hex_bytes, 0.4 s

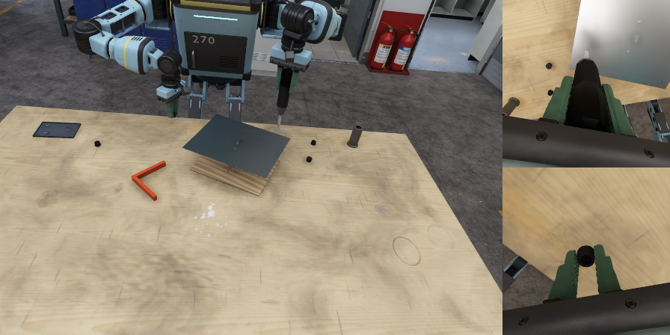R -234 730 1129, 0 100 0, -49 0 -87, 20. L 155 495 968, 0 100 1, -91 0 41, 33. Base. Camera 837, 6 65 75, 100 -10 0

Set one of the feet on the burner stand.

BDD63F6E0800800800FF2800800800800800800FFF800800800
